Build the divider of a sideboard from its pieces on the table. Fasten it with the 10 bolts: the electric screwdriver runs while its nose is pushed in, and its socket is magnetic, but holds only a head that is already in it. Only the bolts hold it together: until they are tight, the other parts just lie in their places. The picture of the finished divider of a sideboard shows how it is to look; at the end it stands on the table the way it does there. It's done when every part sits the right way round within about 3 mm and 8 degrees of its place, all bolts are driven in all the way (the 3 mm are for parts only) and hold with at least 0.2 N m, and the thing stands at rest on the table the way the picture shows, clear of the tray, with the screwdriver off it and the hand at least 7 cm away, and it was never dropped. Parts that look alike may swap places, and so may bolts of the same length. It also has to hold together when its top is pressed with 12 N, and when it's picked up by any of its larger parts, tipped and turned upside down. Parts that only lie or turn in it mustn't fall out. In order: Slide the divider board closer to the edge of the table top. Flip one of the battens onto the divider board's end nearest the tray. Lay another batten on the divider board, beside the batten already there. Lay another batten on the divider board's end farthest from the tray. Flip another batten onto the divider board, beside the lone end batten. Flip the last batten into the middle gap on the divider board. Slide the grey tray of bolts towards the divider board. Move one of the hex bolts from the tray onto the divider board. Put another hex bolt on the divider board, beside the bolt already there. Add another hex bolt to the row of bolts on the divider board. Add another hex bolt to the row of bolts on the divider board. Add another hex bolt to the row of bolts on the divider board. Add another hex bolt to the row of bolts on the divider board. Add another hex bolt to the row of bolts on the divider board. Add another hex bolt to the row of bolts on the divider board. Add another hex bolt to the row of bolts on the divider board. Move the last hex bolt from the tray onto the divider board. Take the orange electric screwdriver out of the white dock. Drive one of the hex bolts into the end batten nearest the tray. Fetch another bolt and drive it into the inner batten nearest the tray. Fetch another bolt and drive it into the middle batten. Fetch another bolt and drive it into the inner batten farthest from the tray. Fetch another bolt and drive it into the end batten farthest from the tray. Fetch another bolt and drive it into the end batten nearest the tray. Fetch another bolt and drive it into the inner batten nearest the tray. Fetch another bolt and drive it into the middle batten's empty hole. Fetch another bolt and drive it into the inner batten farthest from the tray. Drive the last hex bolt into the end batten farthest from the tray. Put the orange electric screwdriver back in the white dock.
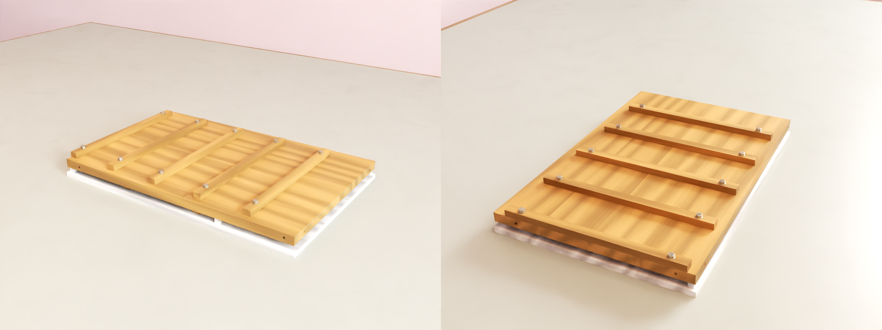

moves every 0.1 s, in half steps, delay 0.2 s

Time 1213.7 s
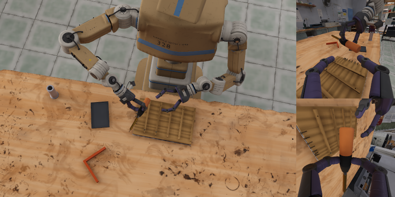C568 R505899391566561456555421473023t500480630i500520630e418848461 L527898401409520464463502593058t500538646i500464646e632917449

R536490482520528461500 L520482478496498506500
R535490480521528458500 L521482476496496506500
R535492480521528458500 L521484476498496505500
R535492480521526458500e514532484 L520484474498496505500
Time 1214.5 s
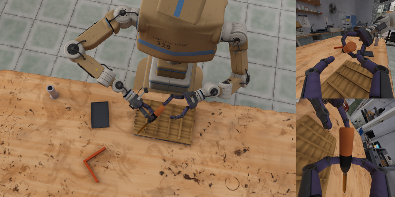C568 R519895382574535443488424436023t500480630i500519630e423861456 L536892390409512459459502591058t500538646i500463646e637915445

hold
hold
R506496499502502495500 L504496498498500501500
R519494493510510479500 L511488490497498504500
R533492486519518466500 L519482479498496505500
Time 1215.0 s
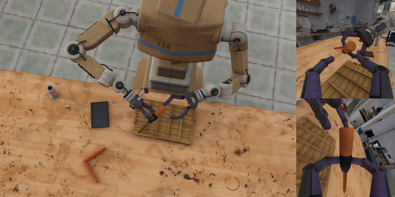C568 R519895382574535443486424436023t500480630i500519630e423862456 L536892390409512459459502591058t500538646i500463646e638915445

R537492481523522457500 L523478475498498505500
R537492479524520454500 L522478478498498505500
R535492480524520454500 L520480477496496506500
R535492480524518454500 L518482478496496506500
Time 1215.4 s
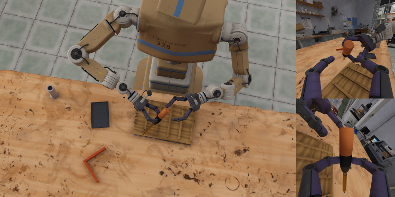C568 R525894378574525438463438431023t500480630i500520630e427869453 L539889385410508458458502591058t500538646i500463646e640914444

R535496480524516454500 L520482477498498505500
R534496483522516455500e544548489 L521482476498498505500
R530496485520514459500 L520484478498496505500
R525496487516512465500 L516486483498498505500
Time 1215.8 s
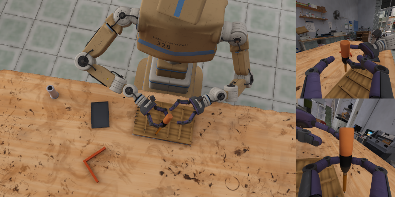C568 R533893373572512432437470428023t500480630i500520630e434880451 L543885380410504456456502590058t500538646i500463646e641912442

R517498494512510474500 L511490490497498504500
R510498497506506486500 L506492495
R504498500502502495500
hold
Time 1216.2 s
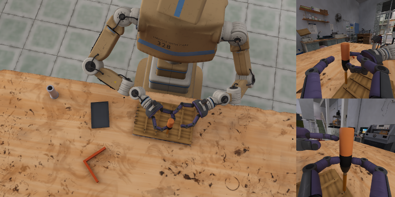C568 R538892369567502426426497433023t500480630i500520630e442888450 L547882375411500454454501589058t500538646i500463646e643911442

hold
R500496504500500500500
hold
hold
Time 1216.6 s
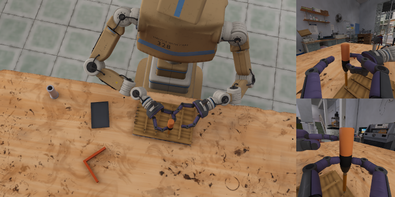C568 R539893369567501426426500433023t500480630i500520630e443890450 L547882375411500454454501589058t500538646i500463646e643911442

hold
hold
hold
hold
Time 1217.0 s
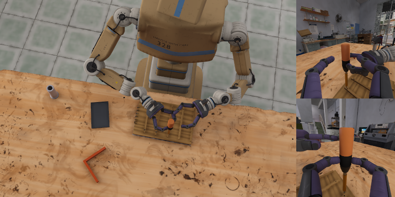C568 R539893369567501426426500433023t500480630i500520630e443890450 L547882375411500454454501589058t500538646i500463646e643911442

hold
hold
hold
hold
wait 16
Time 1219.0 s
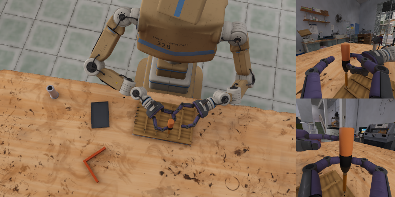C568 R539893369567501426426500433023t500480630i500520630e443890450 L547882375411500454454501589058t500538646i500463646e643911442

hold
hold
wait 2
R499498503 L496498500
R499500503 L489500496t500499500i500501500
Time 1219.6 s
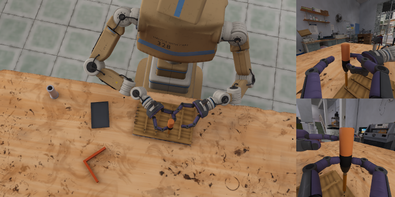C568 R539893369567501426426500433023t500480630i500520630e443890450 L547882375411500454454501589058t500538646i500463646e643911442

R499502503501500502500 L479502490
R499504503 L473506487
R496504502503500501500 L471506488t500495499i500507499
L471502488t500490499i500515498
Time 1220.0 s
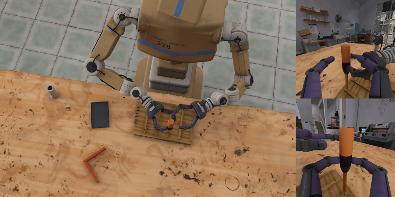C568 R539893369567502426426499433023t500480630i500520630e443890450 L544883373411500454454501589057t500537646i500463646e640912441

L475502490t500487498i500520496
L481500494t500503501i500496501
L490498498
L496498500
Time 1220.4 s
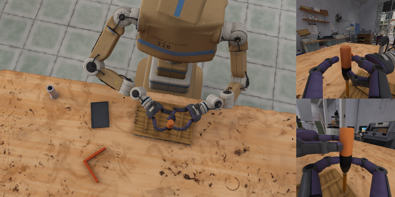C568 R538894369567503426426500433023t500480630i500520630e442890450 L538884370411500454454501589031t500526644i500478644e635912439

hold
L499498503
hold
hold
hold
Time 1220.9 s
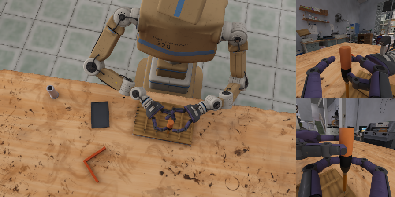C568 R538894369567503426426500433023t500480630i500520630e442890450 L537884370411500454454501589053t500535646i500465647e633912438

hold
hold
hold
hold
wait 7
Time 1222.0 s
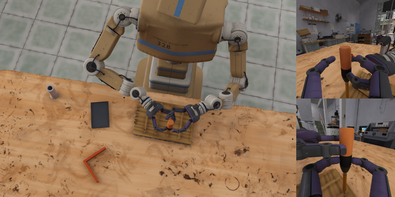C568 R538894369567503426426500433023t500480630i500520630e442890450 L537884370411500454454501589053t500535646i500465647e633912438

hold
hold
hold
hold
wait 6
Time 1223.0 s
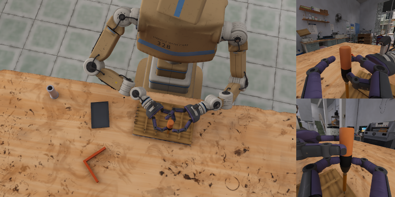C568 R538894369567503426426500433023t500480630i500520630e442890450 L537884370411500454454501589053t500535646i500465647e633912438

hold
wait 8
Rt500514491i500478487
R499498503t500516490i500475484
R499500503t500517490
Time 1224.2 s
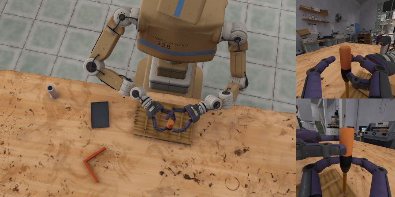C568 R538894369567503426426500433023t500480630i500520630e442890450 L537884370411500454454501589053t500535646i500465647e633912438

R501502502
hold
R501500502
R499500503
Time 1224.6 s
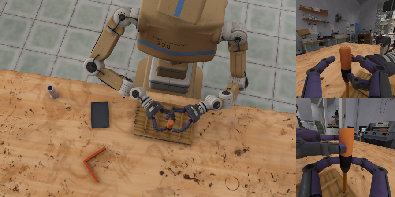C568 R538895369567503426426500433023t500480630i500520630e443890451 L537884370411500454454501589053t500535646i500465647e633912438

hold
hold
R501500502
hold
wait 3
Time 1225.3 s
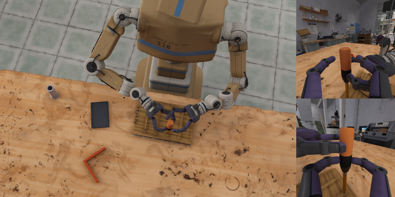C568 R538895369567503426426500433023t500480630i500520630e443890451 L537884370411500454454501589053t500535646i500465647e633912438

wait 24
Rt500517489
hold
hold
hold
hold
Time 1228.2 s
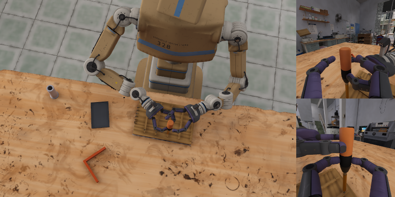C568 R538895369567503426426500433023t500480630i500520630e443890451 L537884370411500454454501589053t500535646i500465647e633912438

hold
hold
R500496504
R500492504
Re499492494
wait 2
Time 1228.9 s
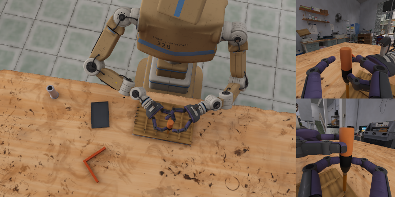C568 R538895369567503426426500433023t500480630i500520630e442890451 L537884370411500454454501589053t500535646i500465647e633912438

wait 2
R499498503
R501500502
R501500502
R501500502
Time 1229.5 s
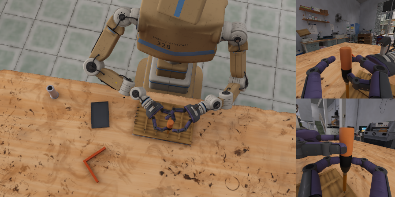C568 R538895369567503426426500433023t500480630i500520630e442889450 L537884370411500454454501589053t500535646i500465647e633912438

R501500502
hold
hold
hold
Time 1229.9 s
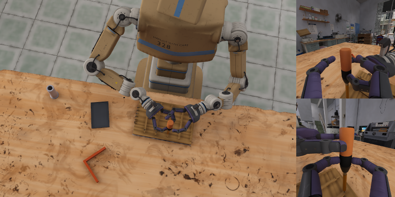C568 R538896369567503426426500433023t500480630i500520630e443890450 L537884370411500454454501589053t500535646i500465647e633912438

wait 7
R501498502
R501500502
hold
hold
hold
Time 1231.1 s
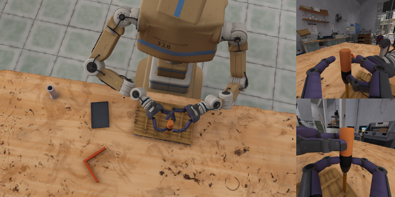C568 R538896369567503426426500433023t500480630i500520630e443890450 L537884370411500454454501589053t500535646i500465647e633912438

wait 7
L501498502t500498500i500503500
R501498502 L501500502t500494499i500509499
R501500502 L501504502t500487497i500518496
R499500503 L499506503t500479494i500529490
R499500503 L499506503t500502501i500496501
R499500503 L499506503t500509503i500488503
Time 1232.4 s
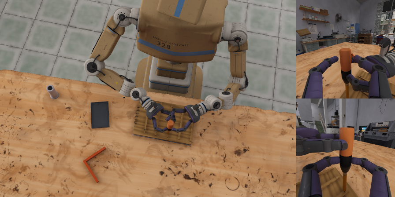C568 R538897369567503426426500433023t500480630i500520630e443890450 L537885370411500454454501589032t500526644i500477645e633912438

L501506502t500511503i500485504
R501498502 Lt500505501i500493501
Lt500501500i500498500
Li500501500
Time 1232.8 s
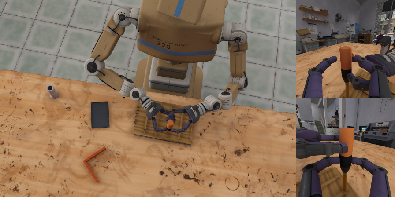C568 R538897369567503426426500433023t500480630i500520630e443891451 L537887370411500454454501589047t500532646i500468647e633913439

Lt500499500i500501500
Li500501500
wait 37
Lt500497500i500503500
L499496503t500495499i500506499
L496496502t500488497i500517496
Lt500482494i500526491
Lt500477491i500532486
Lt500481493i500527488
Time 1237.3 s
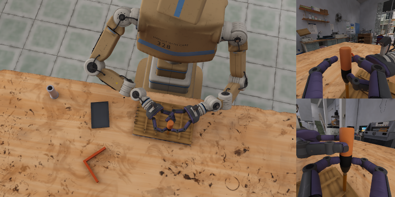C568 R538897369567503426426500433023t500480630i500520630e443891451 L537887370411500454454501589035t500526645i500475646e633913439

Lt500480493i500528488
Li500529488
Li500529487
Lt500480492
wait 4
Lt500479491i500531485
Lt500476489i500535481
R499498503 L499500503i500536481
R501500502 Lt500474488i500537480
R500502500 L501502502
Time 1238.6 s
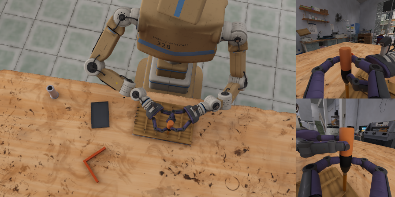C568 R538897369567503426426500433023t500480630i500520630e443891451 L536887370411500454454501589023t500520644i500480645e633913439

hold
R500502500i500475485
R500502500
L500500504
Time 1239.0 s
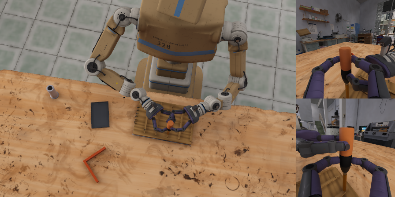C568 R538898369567503426426500433023t500480630i500520630e443891451 L537887370411500454454501589023t500520644i500480645e633913439

L500500504
R499502503
hold
hold
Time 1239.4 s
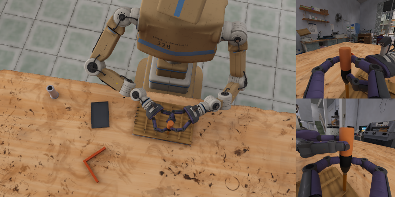C568 R538898369567503426426500433023t500480630i500520630e443891451 L536888370411500454454501589023t500520644i500480645e633913439

hold
L501500502
hold
hold
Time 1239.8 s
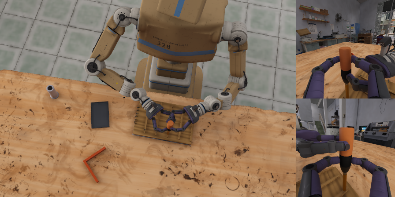C568 R538898369567503426426500433023t500480630i500520630e443891451 L536888370411500454454501589023t500520644i500480645e633913440

L502500504
hold
R499502503 L502502504
L501502502
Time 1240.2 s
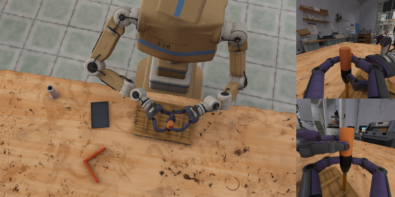C568 R538898369567503426426500433023t500480630i500520630e443891451 L537888370411500454454501589023t500520644i500480645e633913440

hold
hold
L501502502
R501502502
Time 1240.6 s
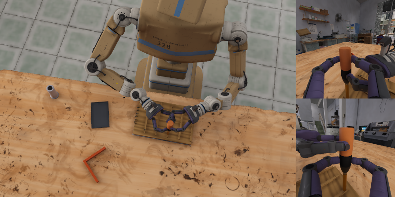C568 R538898369567503426426500433023t500480630i500520630e443891451 L536888370411500454454501589023t500520644i500480645e633913440

hold
hold
L499500503
hold
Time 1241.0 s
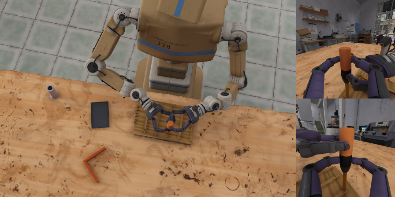C568 R538899369567503426425500433023t500480630i500520630e443891451 L536888370411500454454501589023t500520644i500480645e633913440

hold
L501500502
hold
hold
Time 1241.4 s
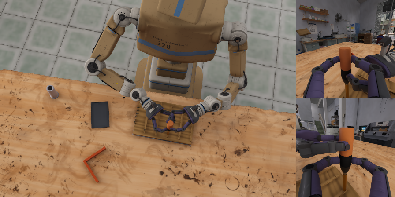C568 R538899369567503425425500433023t500480630i500520630e443891451 L536888370411500454454501589023t500520644i500480645e633913440

R499500503
hold
hold
hold
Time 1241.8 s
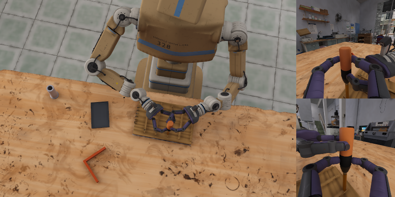C568 R538899369567503426425500433023t500480630i500520630e443891451 L536889370411500454454501589023t500520644i500480645e633913440

hold
R501502502 L501500502
R500502504
hold
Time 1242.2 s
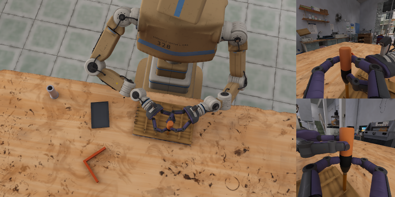C568 R538899369567503426425500433023t500480630i500520630e443891451 L536889370411500454454501589023t500520644i500480645e633913440

hold
hold
hold
L501500502
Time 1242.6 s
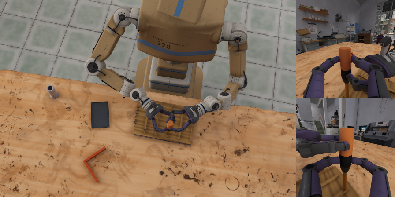C568 R538899369567503425425500433023t500480630i500520630e443892451 L536889370411500454454501589023t500520644i500480645e633913440

hold
hold
L500500500
R501500502 L500502500
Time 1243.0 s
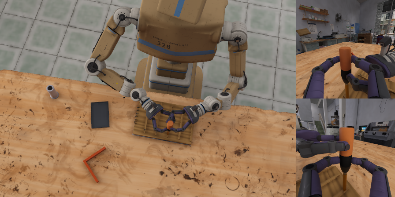C568 R538899369567503425425500433023t500480630i500520630e443892451 L536889370411500454454501589023t500520644i500480645e633913440

L501502502
hold
R498500501t500516491i500473482 Li500535482
R499500503i500474483
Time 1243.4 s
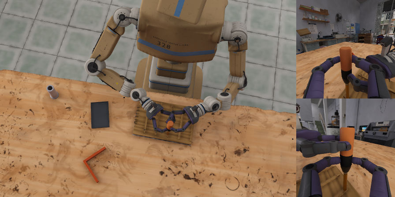C568 R538899369567503426426500433023t500481629i500521631e444892451 L536889369411500454454501589022t500521645i500482644e632914440

hold
R501502502
L502500504
R501502502 L502502504
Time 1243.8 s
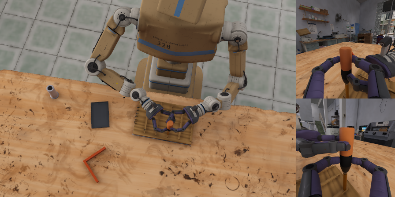C568 R538899369567503426426500433023t500480630i500520631e443892451 L536889370411500454454501589023t500521645i500481644e633914440

L499502503i500536481
hold
R499502503 L500502500
hold
